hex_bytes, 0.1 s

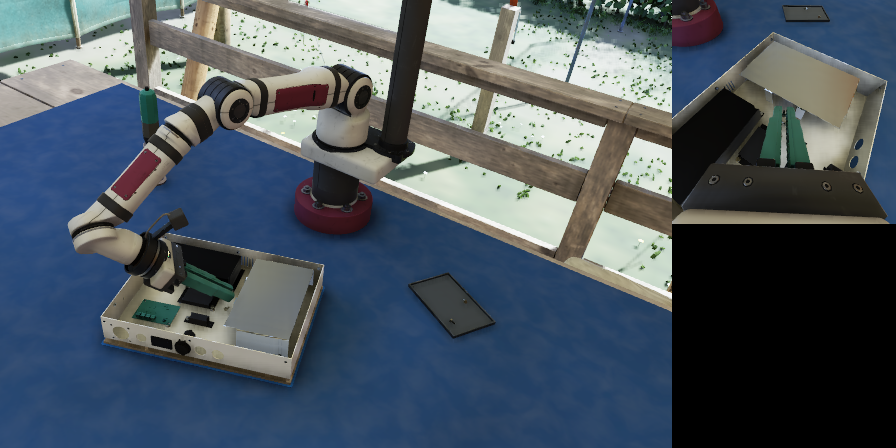R -121 713 768, 75 62 23, 28 1 -96, 6. Camera 768, 6 58 81, 100 -9 0

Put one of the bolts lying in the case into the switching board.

7E37F27C78517A9870FFF
